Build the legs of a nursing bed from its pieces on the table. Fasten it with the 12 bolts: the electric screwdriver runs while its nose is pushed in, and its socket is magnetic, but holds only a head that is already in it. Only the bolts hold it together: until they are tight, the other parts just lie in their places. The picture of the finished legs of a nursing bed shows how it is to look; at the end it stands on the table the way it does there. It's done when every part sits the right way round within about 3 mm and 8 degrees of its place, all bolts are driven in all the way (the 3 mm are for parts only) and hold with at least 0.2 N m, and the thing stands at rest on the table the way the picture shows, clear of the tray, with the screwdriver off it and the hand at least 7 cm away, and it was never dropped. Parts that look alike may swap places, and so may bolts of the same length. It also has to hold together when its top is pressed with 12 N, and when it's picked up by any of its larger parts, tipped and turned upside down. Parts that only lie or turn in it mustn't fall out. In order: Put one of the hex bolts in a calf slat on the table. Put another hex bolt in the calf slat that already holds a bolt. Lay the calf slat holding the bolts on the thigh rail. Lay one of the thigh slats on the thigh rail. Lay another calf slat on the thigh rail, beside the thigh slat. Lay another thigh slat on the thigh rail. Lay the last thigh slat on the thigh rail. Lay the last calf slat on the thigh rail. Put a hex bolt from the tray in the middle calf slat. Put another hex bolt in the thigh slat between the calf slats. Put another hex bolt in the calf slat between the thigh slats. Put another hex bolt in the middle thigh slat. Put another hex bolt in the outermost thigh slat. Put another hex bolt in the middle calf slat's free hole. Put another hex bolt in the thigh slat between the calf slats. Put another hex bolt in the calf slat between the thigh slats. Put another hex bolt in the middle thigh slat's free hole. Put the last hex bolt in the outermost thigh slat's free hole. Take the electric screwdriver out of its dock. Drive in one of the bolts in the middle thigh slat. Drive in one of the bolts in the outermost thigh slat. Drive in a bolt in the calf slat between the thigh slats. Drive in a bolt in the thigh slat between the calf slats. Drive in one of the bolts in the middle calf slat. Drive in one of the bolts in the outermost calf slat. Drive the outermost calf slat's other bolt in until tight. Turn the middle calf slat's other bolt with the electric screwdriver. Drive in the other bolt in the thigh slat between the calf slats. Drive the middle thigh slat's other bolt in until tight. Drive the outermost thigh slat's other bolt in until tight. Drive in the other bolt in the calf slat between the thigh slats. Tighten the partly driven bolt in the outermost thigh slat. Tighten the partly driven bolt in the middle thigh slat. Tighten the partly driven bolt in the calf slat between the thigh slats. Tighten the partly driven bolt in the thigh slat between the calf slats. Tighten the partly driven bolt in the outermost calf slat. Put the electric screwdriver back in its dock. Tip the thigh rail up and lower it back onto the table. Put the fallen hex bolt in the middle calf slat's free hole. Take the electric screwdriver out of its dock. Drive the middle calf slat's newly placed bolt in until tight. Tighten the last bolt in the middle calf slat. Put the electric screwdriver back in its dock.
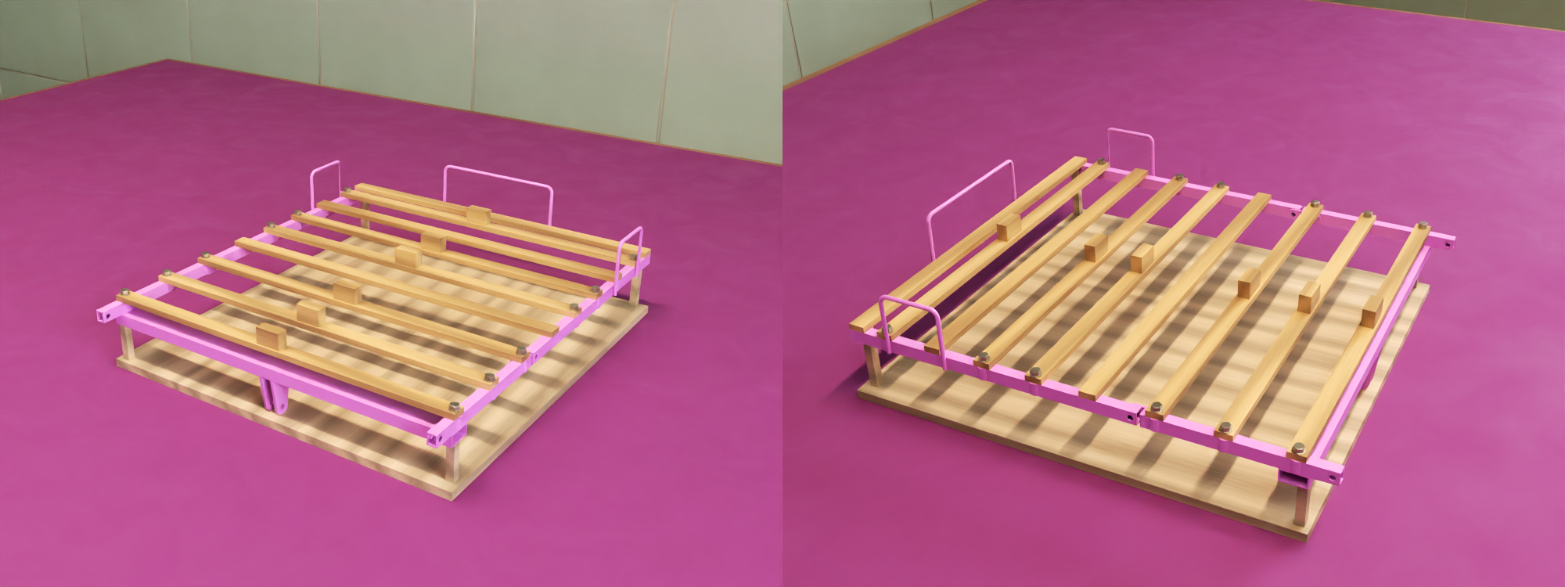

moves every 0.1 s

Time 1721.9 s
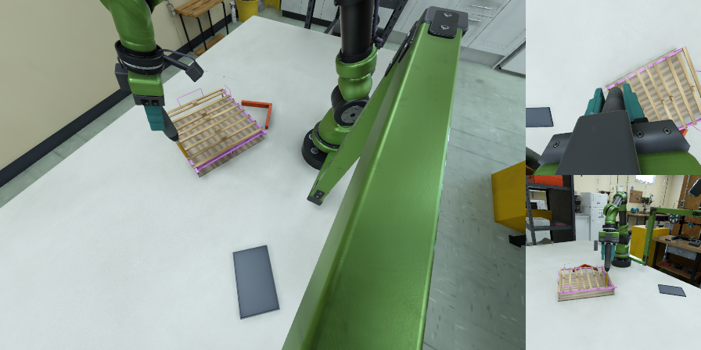C561 R437578330471595490468500595034e528505348

R500502500
hold
R501501499
hold
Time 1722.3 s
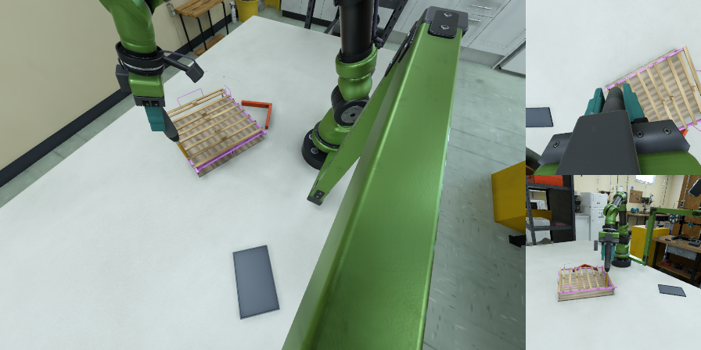C561 R437578330471595490468500595034e528505348

R500501500
hold
R501501500
R501502500
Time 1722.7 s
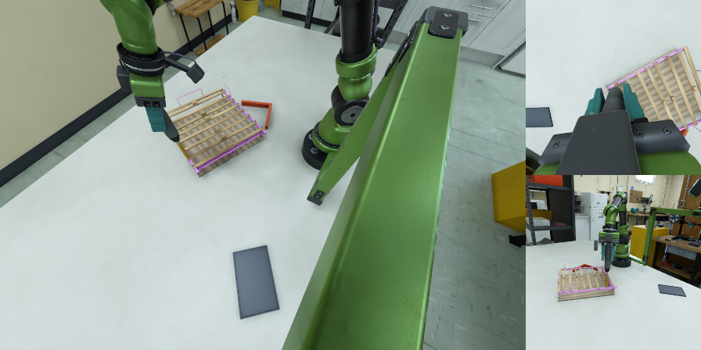C561 R437579330471595490468500595034e528505348

hold
hold
hold
hold
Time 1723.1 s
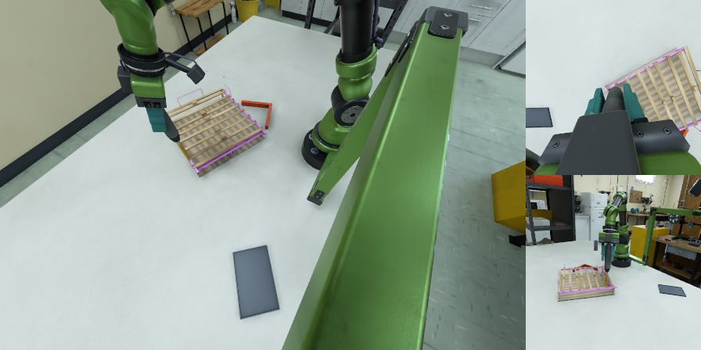C561 R437579330471595490468500595034e528505348

hold
hold
hold
hold
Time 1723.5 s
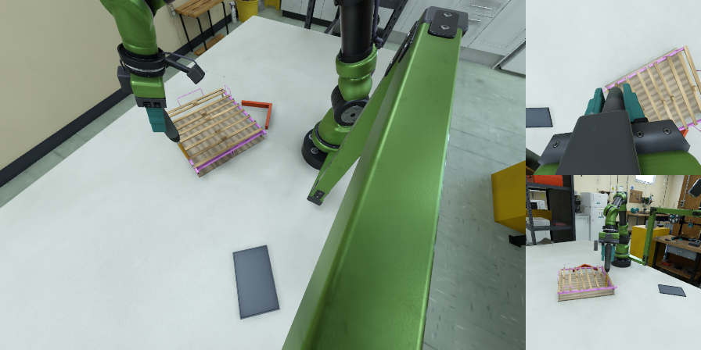C561 R437579330471595490468500595034e528505348

hold
hold
hold
hold
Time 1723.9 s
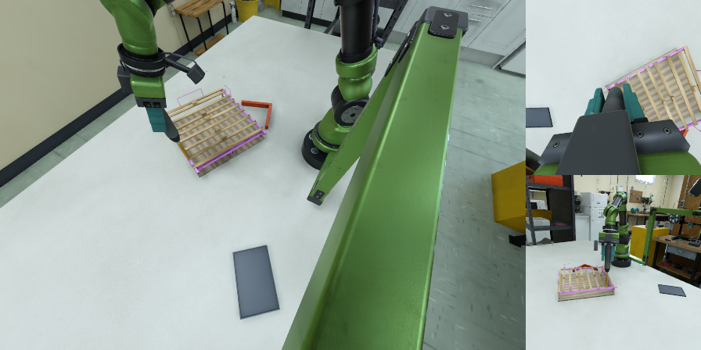C561 R437579330471595490468500595034e528505348

hold
hold
hold
hold
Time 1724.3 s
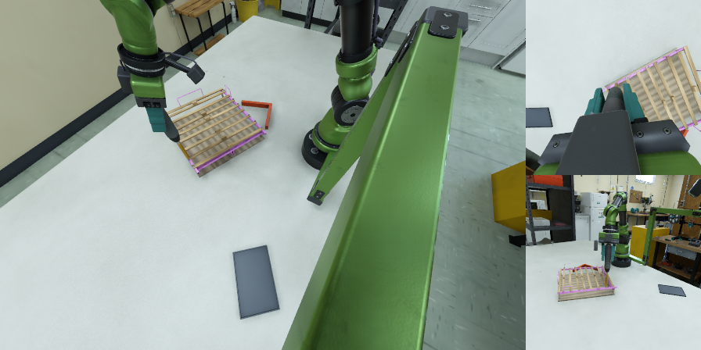C561 R437579330471595490468500595034e528505348

hold
hold
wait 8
R500499500
R499498500
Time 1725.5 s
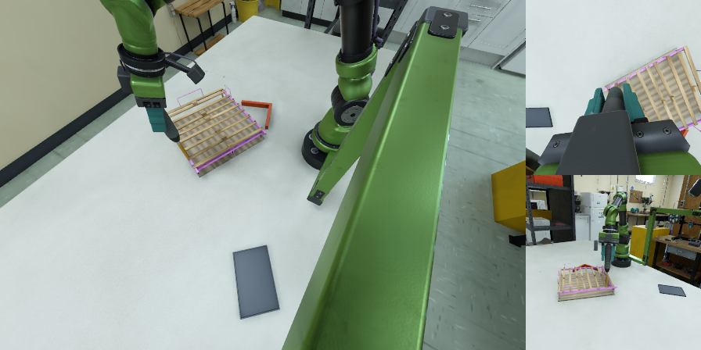C561 R437579330471595490468500595034e528505348

R500498500
hold
R501499500
hold
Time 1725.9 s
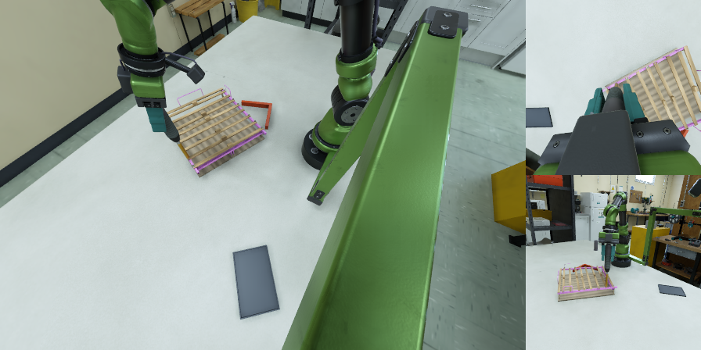C561 R437579330471595490468500595034e528505348

R500500500
hold
hold
hold
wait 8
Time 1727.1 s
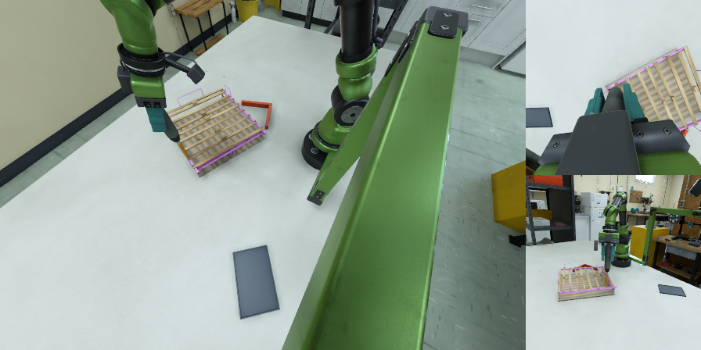C561 R437579330471595490468500595034e528505348

hold
hold
hold
hold
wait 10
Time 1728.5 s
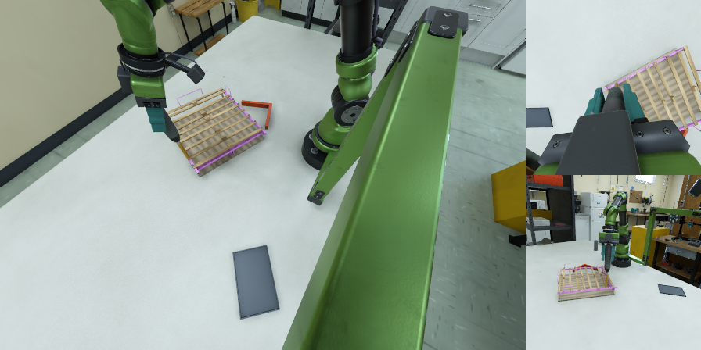C561 R437579330471595490468500595034e528505348

hold
hold
R500499500
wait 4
R500500500
hold
hold
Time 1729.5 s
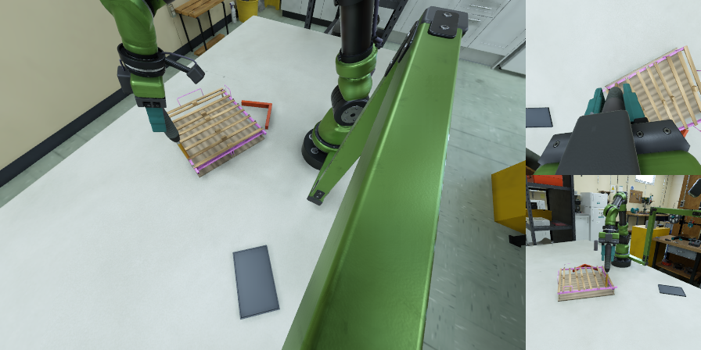C561 R437579330471595490468500595034e528505348

hold
hold
hold
hold
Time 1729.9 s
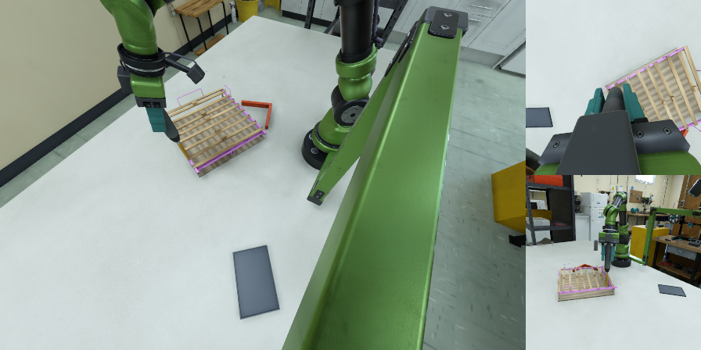C561 R437579330471595490468500595034e528505348

hold
hold
hold
hold
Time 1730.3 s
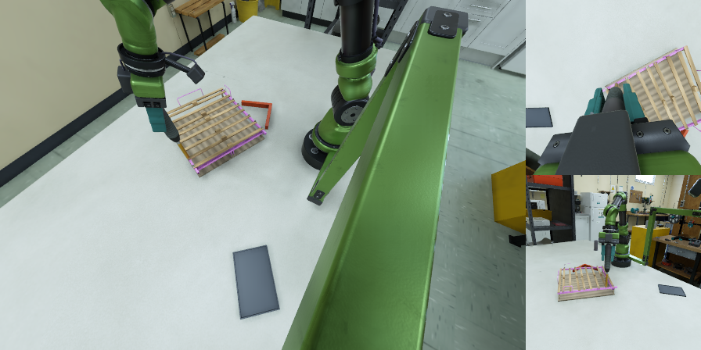C561 R437579330471595490468500595034e528505348

hold
hold
hold
hold
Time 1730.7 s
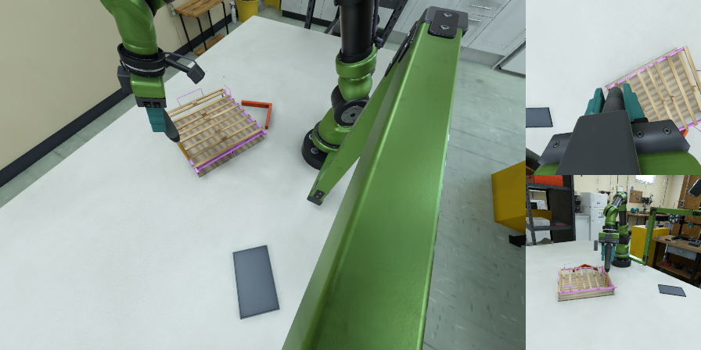C561 R437579330471595490468500595034e528505348

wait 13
R500499500
hold
hold
hold
hold
hold
R500500501
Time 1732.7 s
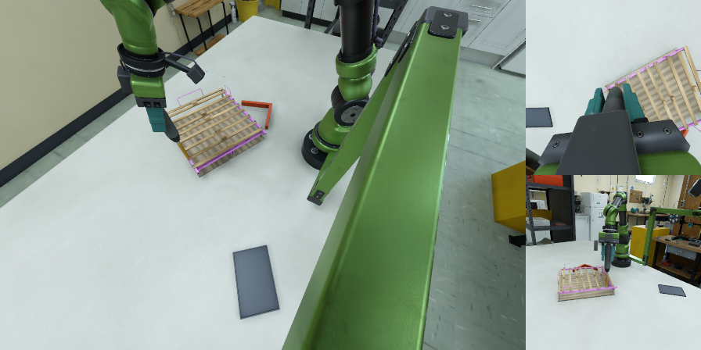C561 R437579330471595490468500595034e528505348

hold
hold
R500500500
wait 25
R500499500
hold
hold
hold
hold
hold
R500500500
hold
hold
hold
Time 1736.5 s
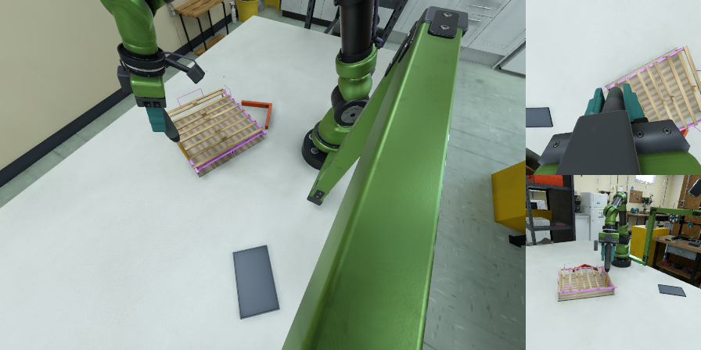C561 R437579330471595490468500595034e528505348

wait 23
R500499500
R500498500
hold
R500499500
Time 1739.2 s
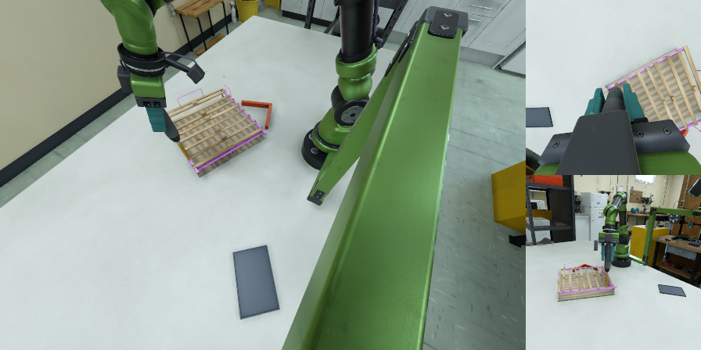C561 R437579330471595490468500595034e528505348

hold
R500500500
hold
R500500500
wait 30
R500499500
hold
hold
hold
hold
R500500500
hold
hold
hold
hold
